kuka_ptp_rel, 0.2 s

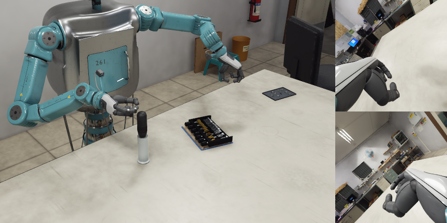R joints 22 34 -25 126 -10 -42 132, 569 -157 266, 65 76 -5, 76 -65 1, 7, tips 18 31 107, 18 63 108, 6 44 74. L joints 64 70 -56 117 43 -90 82, 502 400 162, 0 0 -100, -77 -64 0, 7, tips 18 -31 106, 18 -62 107, 6 -43 74. Torso joints 260. Base. Camera 1418 -788 823, -66 58 -48, 66 75 0

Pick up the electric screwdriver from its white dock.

R: PTP_REL {A1 -3.25, A2 -3.93, A3 0.87, A4 1.36, A5 -5.61, A6 -0.66, A7 1.02}
R: GRIP(6.7)
L: PTP_REL {A1 0.02, A2 -0.05, A3 -0.01, A4 -0.02, A5 -0.02, A6 -0.04, A7 0.00}
L: GRIP(6.8)
